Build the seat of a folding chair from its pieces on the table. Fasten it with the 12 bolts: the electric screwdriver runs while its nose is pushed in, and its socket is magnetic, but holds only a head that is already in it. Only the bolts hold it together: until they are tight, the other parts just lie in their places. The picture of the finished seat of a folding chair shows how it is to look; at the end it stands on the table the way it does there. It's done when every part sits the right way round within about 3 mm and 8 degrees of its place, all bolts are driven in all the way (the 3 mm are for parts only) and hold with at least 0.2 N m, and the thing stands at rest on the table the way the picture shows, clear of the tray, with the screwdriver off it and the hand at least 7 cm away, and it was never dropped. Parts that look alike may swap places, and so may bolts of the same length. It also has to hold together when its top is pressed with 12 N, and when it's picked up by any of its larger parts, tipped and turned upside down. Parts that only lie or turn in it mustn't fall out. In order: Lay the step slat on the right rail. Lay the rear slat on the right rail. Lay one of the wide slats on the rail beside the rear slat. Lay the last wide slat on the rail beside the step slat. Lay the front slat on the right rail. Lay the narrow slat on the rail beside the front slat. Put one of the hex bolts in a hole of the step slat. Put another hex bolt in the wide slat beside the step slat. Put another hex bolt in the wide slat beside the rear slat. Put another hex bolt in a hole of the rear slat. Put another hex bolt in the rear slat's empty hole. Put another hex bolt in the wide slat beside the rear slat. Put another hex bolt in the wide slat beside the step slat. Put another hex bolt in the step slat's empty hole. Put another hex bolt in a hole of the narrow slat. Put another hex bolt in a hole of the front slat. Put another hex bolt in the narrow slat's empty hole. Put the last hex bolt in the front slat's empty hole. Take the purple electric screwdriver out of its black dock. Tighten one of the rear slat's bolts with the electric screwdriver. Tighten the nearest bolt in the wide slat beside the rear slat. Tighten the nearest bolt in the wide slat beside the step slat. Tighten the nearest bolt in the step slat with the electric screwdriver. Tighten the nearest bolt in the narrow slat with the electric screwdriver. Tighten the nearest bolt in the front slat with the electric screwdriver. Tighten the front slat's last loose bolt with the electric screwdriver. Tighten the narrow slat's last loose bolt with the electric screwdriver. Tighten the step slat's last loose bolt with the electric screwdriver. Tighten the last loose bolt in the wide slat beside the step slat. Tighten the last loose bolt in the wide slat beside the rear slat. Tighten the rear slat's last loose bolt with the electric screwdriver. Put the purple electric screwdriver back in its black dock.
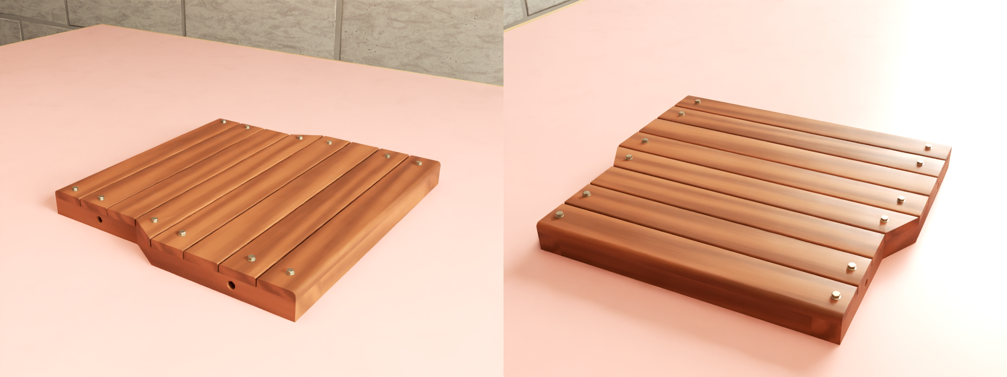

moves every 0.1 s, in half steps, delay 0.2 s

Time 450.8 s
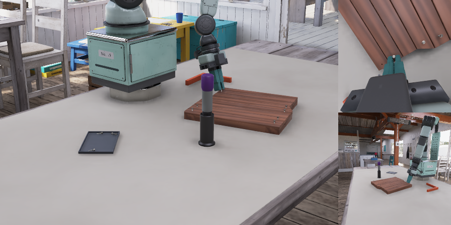C520 R544635683522594474425499434006e539501719

R500502494
R502502498
hold
hold
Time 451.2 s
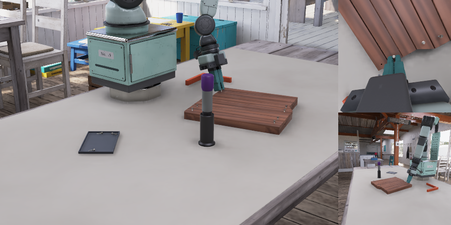C520 R544635683522594474425499434006e539501718

hold
hold
hold
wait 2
R502502498500502500514
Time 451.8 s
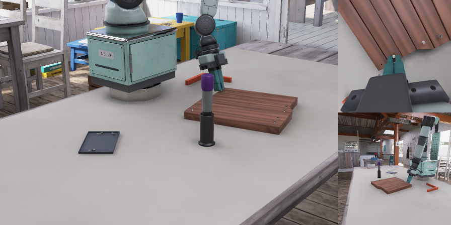C520 R544635683521594474425499434006e539501718

R502502498500502500507
hold
hold
hold
hold
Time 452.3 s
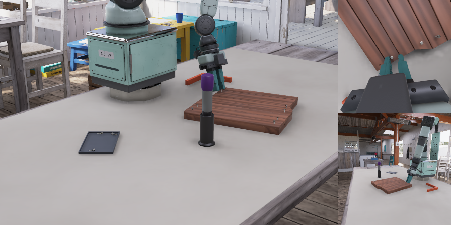C520 R544635682521594474424498435019e539501718

R506502502500500498504
hold
R502498500
R502492500
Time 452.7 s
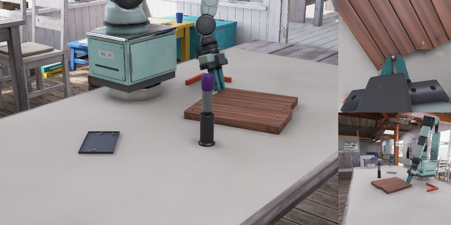C520 R544635683521594474425499434013e539501718

R502484498
R502476496
R504472494
R506478494
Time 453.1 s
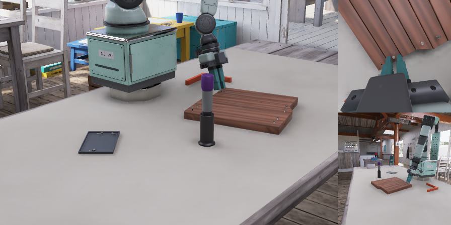C520 R544634682521594474424499435013e538499718

R506486496
hold
R500498498
hold
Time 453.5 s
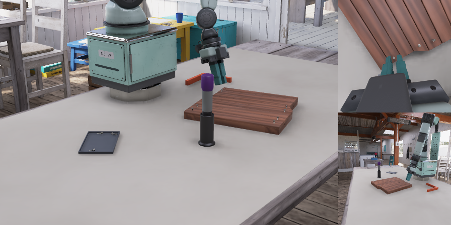C520 R545629681521594474424499435013e535495717

R500500500
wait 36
R500498498
R498496494500498502500
R491492483500496506500
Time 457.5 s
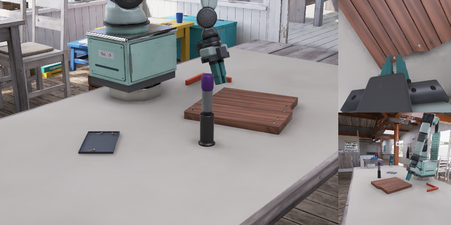C520 R546629681521594474424499435013e535494717

R479490463501496510500
R470488444501494512500
R461488429501490518500
R452488417501488520500
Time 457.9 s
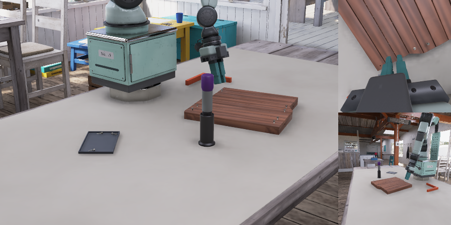C520 R543627677518595474426496433013e534492712

R448492414503488520500
R444494416505486520500
R440496414509486519500
R438500420511486517500
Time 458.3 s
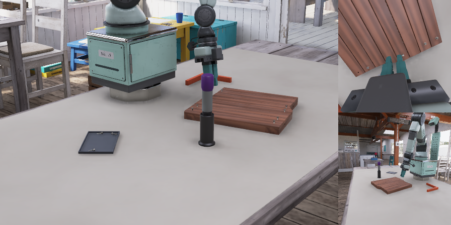C520 R534625661507597477433488427013e534489694

R432502419511486513500
R430504421513486511500
R428506425513484509500
R427508429513484507500
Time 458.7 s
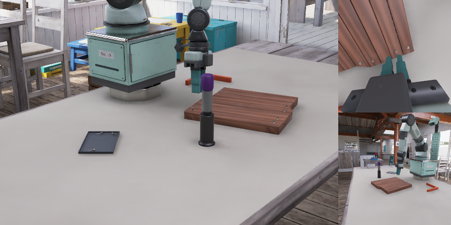C520 R521625643498599484443486419013e527487669

R425508431514486505500
R427506435514486501500
R423506435514486499500
R419510438514486499500
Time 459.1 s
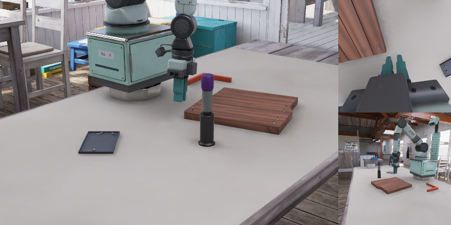C520 R505626628493600494453491412013e509487644

R415510438512486497500
R416510442510486493500e344526449
R412512446510488493500
R410516452508488493500
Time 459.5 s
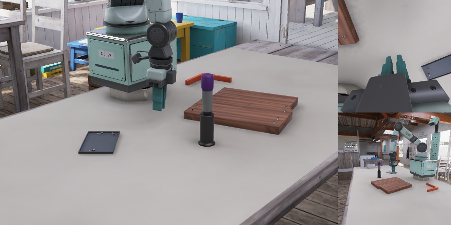C520 R491628616494600502462500407013e479490625

R415522460507488491500
R419526464505490492500
R438526474504492494500
R457524481504494496500
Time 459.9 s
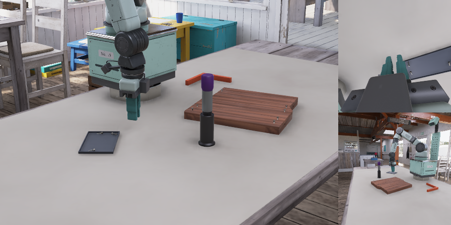C520 R470632603499600509473509404013e449497619

R477518490
R492510497
hold
R500502500
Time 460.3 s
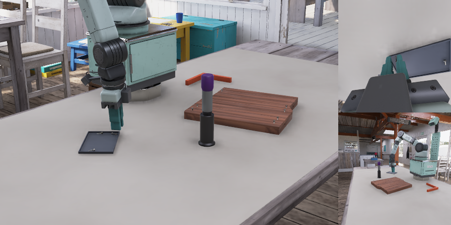C520 R460636599503599512477513403013e436504619

hold
hold
hold
hold
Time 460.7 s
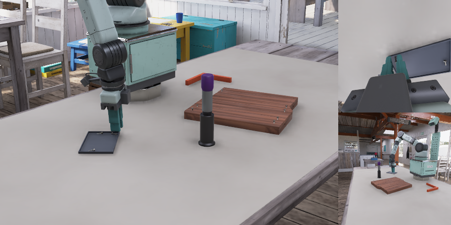C520 R460637599502599512477512403013e436505618

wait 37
R498502500
R496504500
R494506502500500498500
R494508502
R494508502
R492506501
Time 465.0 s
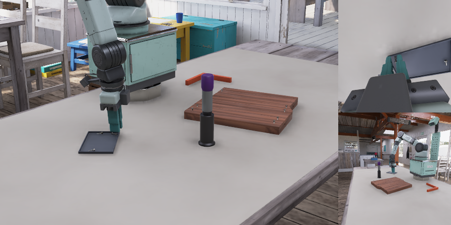C520 R459638599503599512477512403013e436505618

R492506501
R492508501
R492508503
R492508503
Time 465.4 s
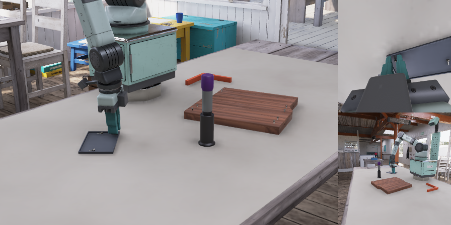C520 R458639600503599512477512403013e435507618

R496506500
hold
R500502500
R500504500
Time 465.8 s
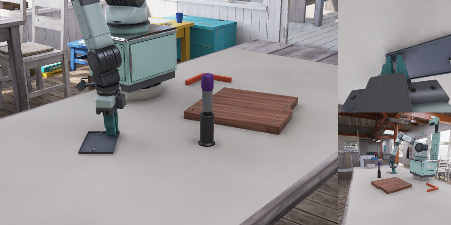C520 R457641600503599512477512403013e434508618

hold
R500502500
R500504500
hold
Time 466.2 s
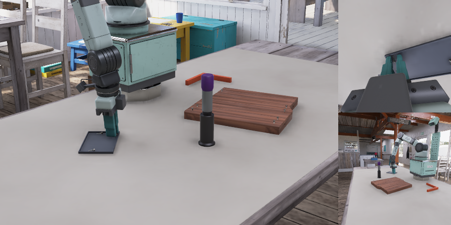C520 R457642600503599512477512403013e434508617

R500500500
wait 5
R500500500500500500494
hold
hold
hold
hold
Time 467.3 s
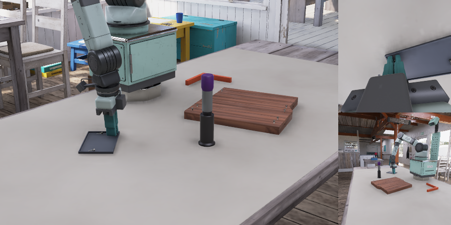C520 R457641600503599512477512403007e434508617

R500500498
R498502496
R495502492
R493502492
R495502492
R496502494498500500507
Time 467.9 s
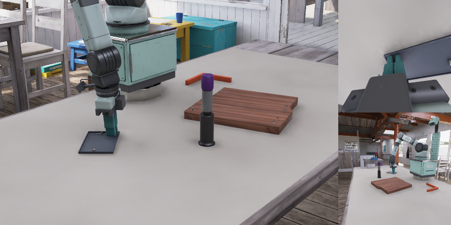C520 R456642599503599512477512403007e434509617

hold
hold
hold
R502498498
